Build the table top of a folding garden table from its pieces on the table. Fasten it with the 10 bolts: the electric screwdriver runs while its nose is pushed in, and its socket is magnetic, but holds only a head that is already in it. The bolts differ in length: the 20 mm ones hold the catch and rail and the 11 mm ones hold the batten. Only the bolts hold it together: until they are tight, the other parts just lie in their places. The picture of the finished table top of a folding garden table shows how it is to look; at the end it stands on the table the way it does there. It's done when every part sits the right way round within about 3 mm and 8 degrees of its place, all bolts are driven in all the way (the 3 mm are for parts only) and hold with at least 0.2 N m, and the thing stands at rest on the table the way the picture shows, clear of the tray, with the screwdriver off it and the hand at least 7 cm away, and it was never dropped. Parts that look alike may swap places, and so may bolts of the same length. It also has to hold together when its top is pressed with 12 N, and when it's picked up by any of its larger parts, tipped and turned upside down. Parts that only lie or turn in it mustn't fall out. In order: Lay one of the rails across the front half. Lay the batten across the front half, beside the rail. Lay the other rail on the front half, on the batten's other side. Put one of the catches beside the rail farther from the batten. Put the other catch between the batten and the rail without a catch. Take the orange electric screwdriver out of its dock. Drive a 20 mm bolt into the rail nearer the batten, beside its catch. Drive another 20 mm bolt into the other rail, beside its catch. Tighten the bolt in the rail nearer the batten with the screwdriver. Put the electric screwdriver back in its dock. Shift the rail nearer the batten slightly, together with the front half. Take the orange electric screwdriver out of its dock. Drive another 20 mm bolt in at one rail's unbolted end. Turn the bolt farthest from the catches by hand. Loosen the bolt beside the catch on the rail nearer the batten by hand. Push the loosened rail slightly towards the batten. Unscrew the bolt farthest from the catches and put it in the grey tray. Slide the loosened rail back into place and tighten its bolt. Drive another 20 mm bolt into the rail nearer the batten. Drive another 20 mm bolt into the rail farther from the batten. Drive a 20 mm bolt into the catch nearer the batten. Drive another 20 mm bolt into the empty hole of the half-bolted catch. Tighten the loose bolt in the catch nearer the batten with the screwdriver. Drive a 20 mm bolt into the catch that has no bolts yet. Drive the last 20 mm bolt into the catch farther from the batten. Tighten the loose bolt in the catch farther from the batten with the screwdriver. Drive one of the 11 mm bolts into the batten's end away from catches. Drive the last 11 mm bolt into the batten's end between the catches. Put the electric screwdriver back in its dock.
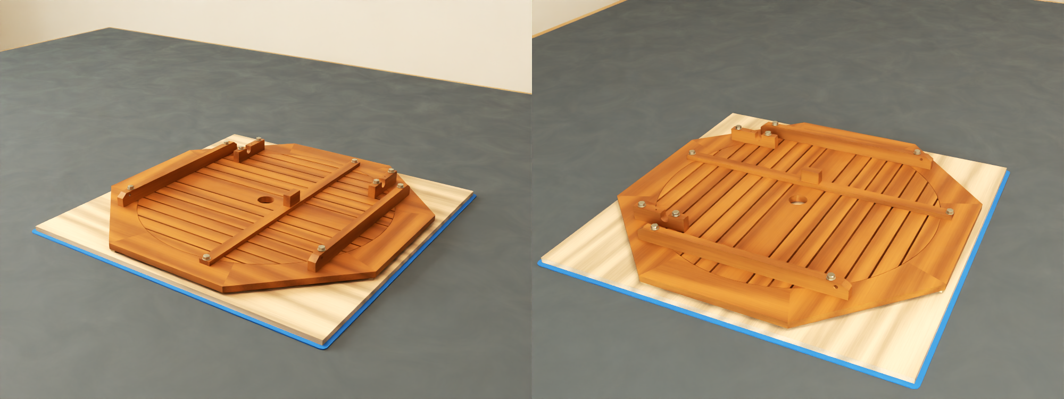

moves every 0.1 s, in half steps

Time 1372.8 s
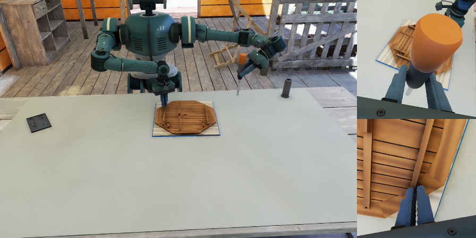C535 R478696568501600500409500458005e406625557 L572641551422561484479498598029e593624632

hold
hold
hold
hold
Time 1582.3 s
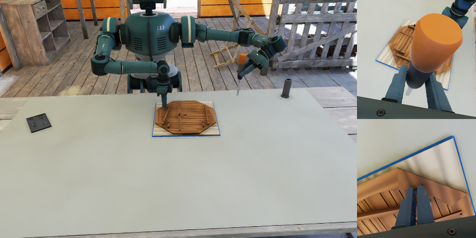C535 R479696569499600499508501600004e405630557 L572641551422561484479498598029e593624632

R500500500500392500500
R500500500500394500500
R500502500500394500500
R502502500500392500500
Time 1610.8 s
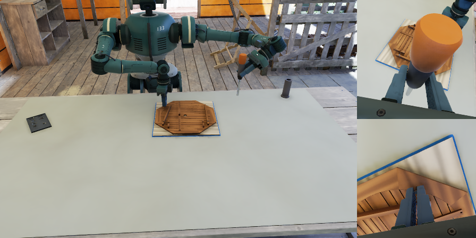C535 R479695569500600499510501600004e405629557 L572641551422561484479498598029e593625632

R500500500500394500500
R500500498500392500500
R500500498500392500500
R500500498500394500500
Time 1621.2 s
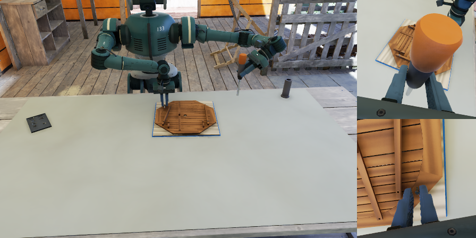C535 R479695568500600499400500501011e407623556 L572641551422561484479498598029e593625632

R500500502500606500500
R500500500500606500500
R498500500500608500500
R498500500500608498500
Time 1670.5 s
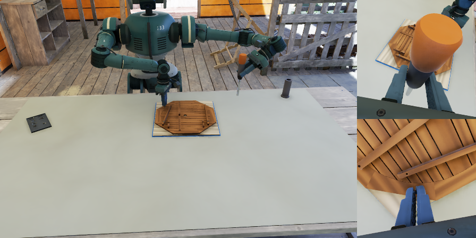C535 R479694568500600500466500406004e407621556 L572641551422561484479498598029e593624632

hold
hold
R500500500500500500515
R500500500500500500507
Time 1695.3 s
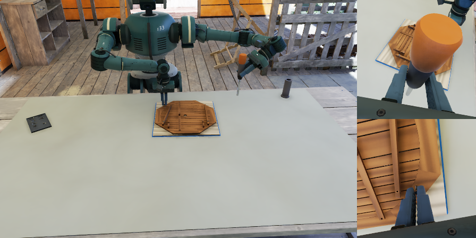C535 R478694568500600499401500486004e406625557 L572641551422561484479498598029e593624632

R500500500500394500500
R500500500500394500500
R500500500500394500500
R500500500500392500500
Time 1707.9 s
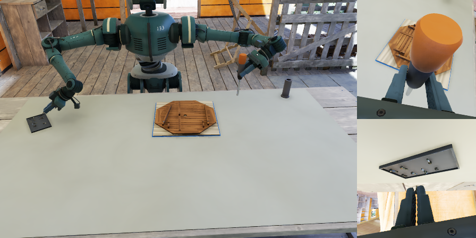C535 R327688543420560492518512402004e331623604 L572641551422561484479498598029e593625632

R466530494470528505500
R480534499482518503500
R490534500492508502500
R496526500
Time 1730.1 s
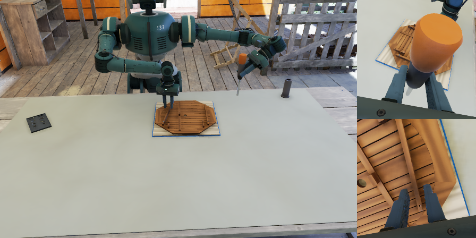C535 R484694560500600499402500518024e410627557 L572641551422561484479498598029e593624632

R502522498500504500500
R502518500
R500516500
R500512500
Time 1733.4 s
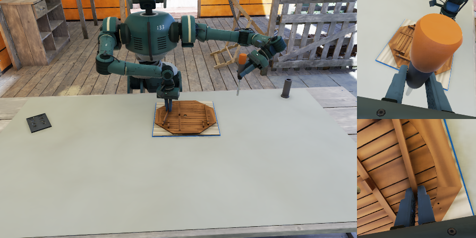C535 R484698560500600500402500519006e411630558 L572641551422561484479498598029e593624632

R500494500
hold
R496496500498496500500
R488498501498488500500
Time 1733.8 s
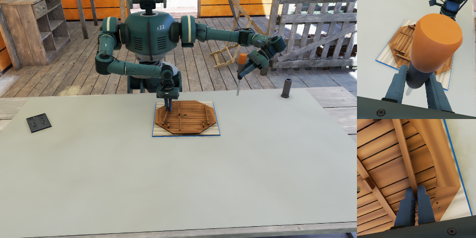C535 R484698560501600500401501517006e410630558 L572641551422561484479498598029e593624632

R482498503496484500500
R478498501498482500500
R480498501498482500500
R484498501498484500500
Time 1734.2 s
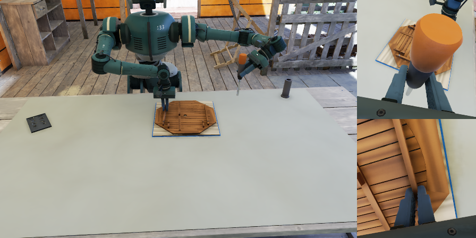C535 R479698560501600500400501503006e406629557 L572641551422561484479498598029e593624632

R488498499498490500500
hold
hold
hold
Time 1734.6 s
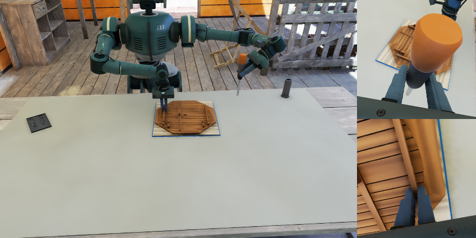C535 R478698560501600500400501500006e405629557 L572641551422561484479498598029e593624632

hold
hold
hold
Re504490498
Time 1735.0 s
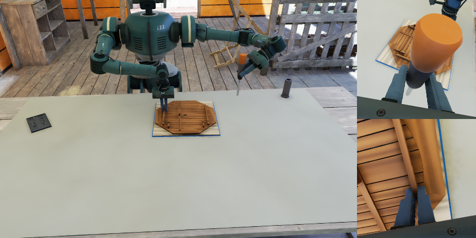C535 R478698560501600500400501500006e405629557 L572641551422561484479498598029e593624632

hold
hold
hold
hold
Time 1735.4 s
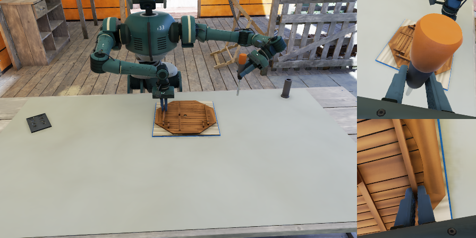C535 R478698560501600500400501500006e405628557 L572641551422561484479498598029e593624632

hold
hold
hold
hold
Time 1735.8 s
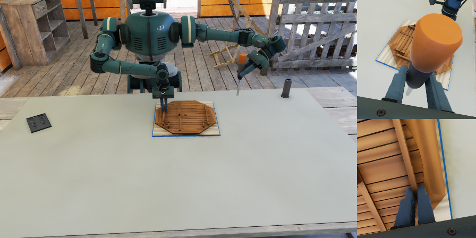C535 R478698560501600500400501500006e405628557 L572641551422561484479498598029e593624632

hold
hold
R500500500
R500502500
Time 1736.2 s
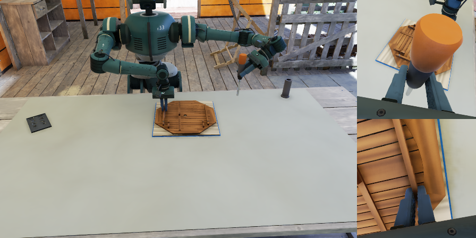C535 R479698560501600499400501500006e405628557 L572641551422561484479498598029e593624632

R500504500
R500504500
R500506500
R500506500
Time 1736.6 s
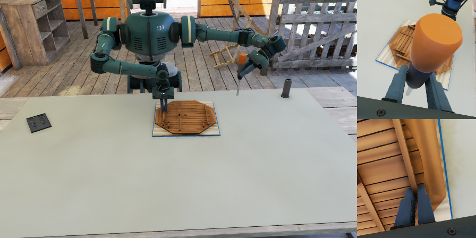C535 R478699560501600499400501500006e405628557 L572641551422561484479498598029e593624632

R500506500
hold
hold
hold
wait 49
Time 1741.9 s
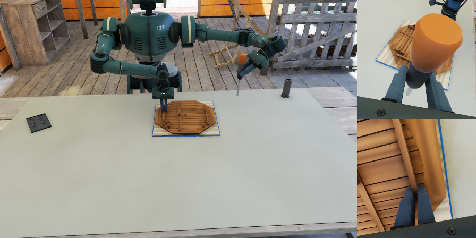C535 R478699560501600499400501500006e405628557 L572641551422561484479498598029e593624632

hold
hold
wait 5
L498500498
L488500495500502500500
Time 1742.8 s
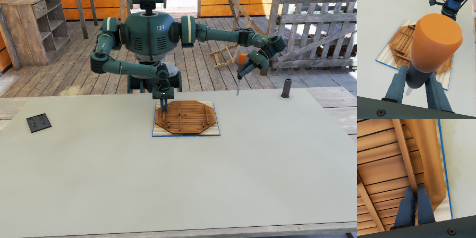C535 R478699560501600499400501500006e405628557 L571641551422561484479498598029e593624632

L470502493
L449504488500504500500
L433506483500508500500
L421504478500508502500
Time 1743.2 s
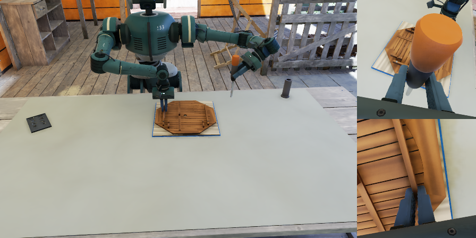C535 R478699560501600499400501500006e405628557 L561643549422561487483498598029e593627629

L415502476500508502500
L413502476500510500500
L411504474500510500500
L413504474498508500500
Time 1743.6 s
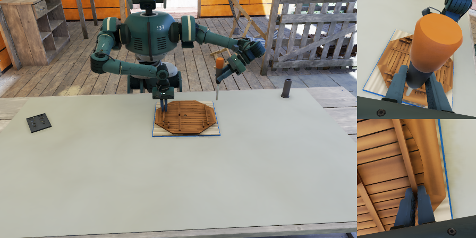C535 R478699560501600499400501500006e405628557 L542644543421561493490498599029e589635620

L413504476498508502500
L415502478500508502500
L413502478500508500500
L411502476500508500500
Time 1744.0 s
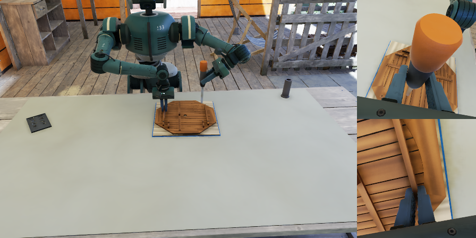C535 R478699560501600499400501500006e405628557 L523644538421561498496498600029e583641608

L411502474500508500500
L411504474500510502500
L411506476500510502500
L413508476500508500500
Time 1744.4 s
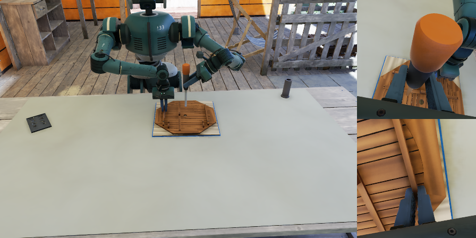C535 R478699560501600499400501500006e405628557 L503646533421561504504498600029e574645595

L415510476498508500500
L419516478498508500500
L425522480500508500500
L435530481500506500500
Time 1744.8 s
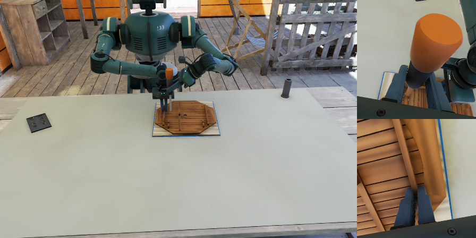C535 R478699560501600499400501500006e405628557 L485649528422562509510498599029e563647584

L449536486500506502500
L466536490500504502500
L482532495500502500500
L492520498
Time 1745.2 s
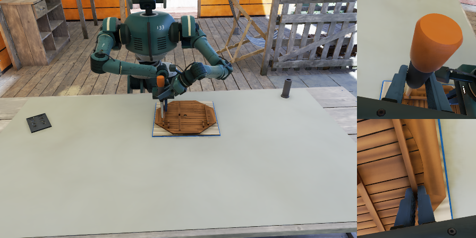C535 R478699560501600499400501500006e405628557 L476657526422561511513498599029e556650582

L498512500
hold
hold
hold
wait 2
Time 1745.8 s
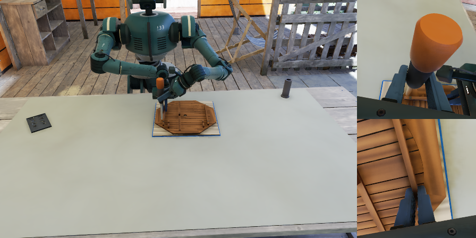C535 R478699560501600499400501500006e405628557 L476659526422561511513499599029e556651582

hold
hold
hold
hold
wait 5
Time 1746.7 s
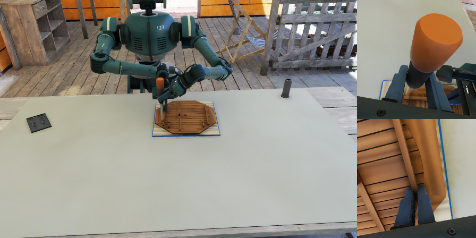C535 R478699560501600499400501500006e405628557 L476659526422561511513499599029e556651582

hold
hold
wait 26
L502500502
L502502504
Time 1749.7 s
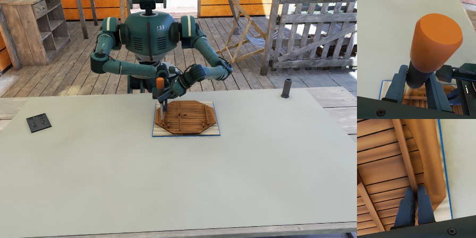C535 R478699560501600499400501500006e405628557 L476659526422561511513499599029e556651582

L504506506
L506510508
L506510510
L504510508
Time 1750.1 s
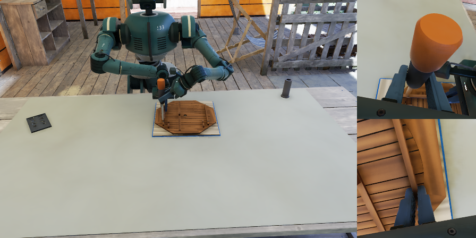C535 R478699560501600499400501500006e405628557 L477661528422561511513499599029e558652584

L502508504
hold
L500502500
L500500500
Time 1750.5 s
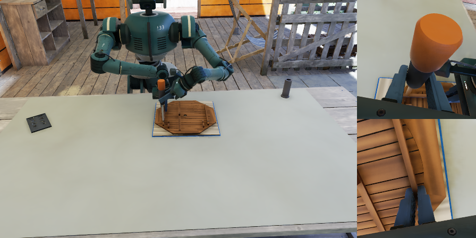C535 R478699560501600499400501500006e405628557 L477662529422561511513499599029e558653584

hold
hold
Le504492500
hold
hold
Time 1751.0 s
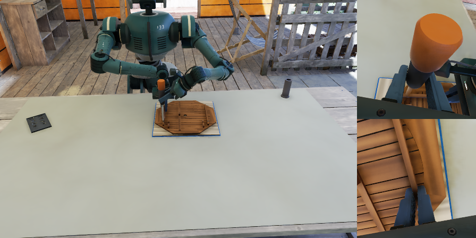C535 R478699560501600499400501500006e405628557 L477662529422561511513499599029e559652584

hold
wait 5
L500502500
L500508500
L500512500
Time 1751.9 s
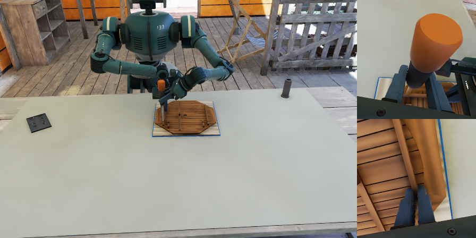C535 R478699560501600499400501500006e405628557 L477663529422561511513499599029e559652585

L500512500
L500510500
L500512500
L500512498
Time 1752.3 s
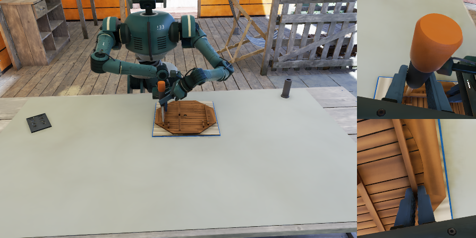C535 R478699560501600499400501500006e405628557 L477664529422561511513499599029e559653585

hold
hold
L500510500
hold
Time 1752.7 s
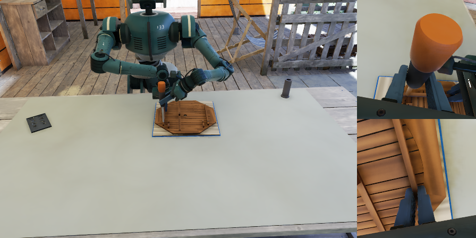C535 R478699560501600499400501500006e405628557 L477665529422561511513499599029e559653585

hold
L498508500
L498510500
hold
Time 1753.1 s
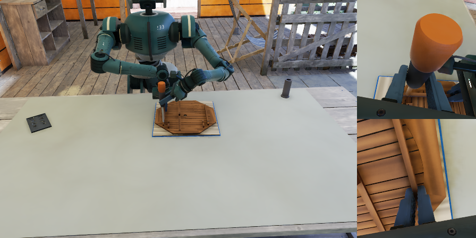C535 R478699560501600499400501500006e405628557 L477665529422561511513499599029e559653585

hold
L498510500
hold
L498510500
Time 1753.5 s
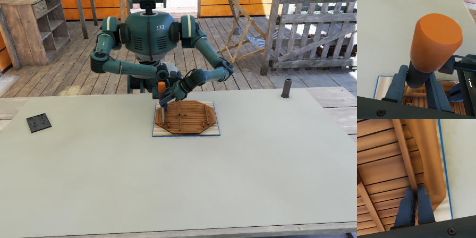C535 R478699560501600499400501500006e405628557 L477665529422561511513499599029e559653585

L500510500
hold
L498510500
L498512500
